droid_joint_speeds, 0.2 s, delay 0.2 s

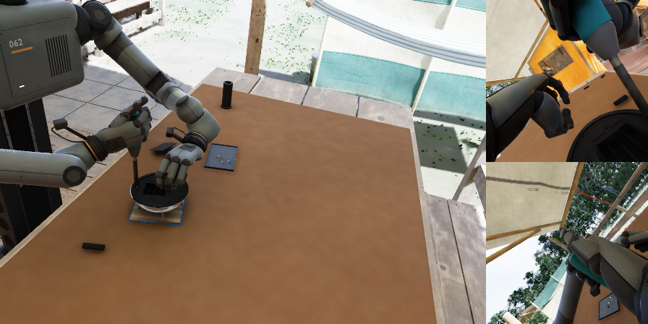R joints 49 69 -70 111 -126 -39 -68, 458 11 1037, -25 92 30, 96 21 17, 0, tips 71 94 78, 24 40 87, 6 34 79, -12 30 73. L joints 34 28 -31 95 95 -46 -46, 588 -61 879, 10 -64 -76, -23 73 -64, 0, tips 17 -34 107, 25 -59 109, 6 -44 75, -13 -40 67. Torso joints 583. Base. Camera 1068 -659 1478, -36 76 -55, 87 49 10

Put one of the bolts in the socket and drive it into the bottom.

[0.00, -0.01, -0.01, -0.04, -0.02, -0.02, 0.02, 1.00, 0.000, 0.000, 0.000, 0.000, 0.000, 0.000, 0.000, 0.000, 0.000, 0.000, 0.000, 0.000, 0.00, 0.00, 0.00, -0.01, 0.00, 0.00, 0.00, 0.99, 0.000, 0.000, 0.000, 0.000, 0.000, 0.000, 0.000, 0.000, 0.000, 0.000, 0.000, 0.000, 0.000, 0.000, 0.000, 0.00]
